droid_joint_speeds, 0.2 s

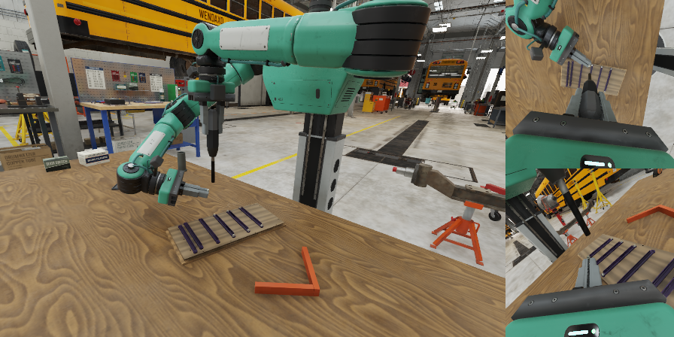R joints 48 27 -74 62 -50 96 -97, 491 -96 853, -72 65 -25, 70 67 -27, 2. L joints 82 11 -85 103 -97 94 -16, 484 -62 1051, 1 0 -100, -96 28 -1, 30. Torso joints 726. Base. Camera 887 406 1155, -74 -59 -33, -64 77 4

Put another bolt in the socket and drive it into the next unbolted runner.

[-0.12, -0.25, 0.20, -0.26, 0.05, 0.19, -0.95, 1.00, 0.00, 0.00, 0.00, 0.00, 0.00, 0.00, 0.00, 0.82, 0.000, 0.000, 0.000, 0.00]
